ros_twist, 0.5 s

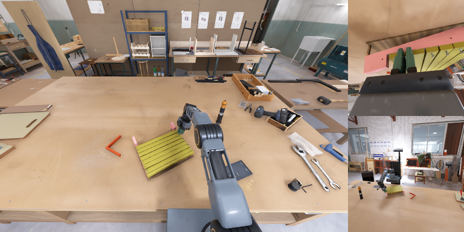R 645 124 833, -19 29 -94, -87 -50 2, 6. Base. Camera 25 167 1507, 76 1 -65, 1 -100 0

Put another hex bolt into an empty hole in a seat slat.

twist: {linear: {x: 0.000, y: 0.000, z: 0.000}, angular: {x: 0.00, y: -0.02, z: 0.00}}
gripper: {position: 0.021}
cmd_vel: {linear: {x: 0.000, y: 0.000}, angular: {z: 0.000}}
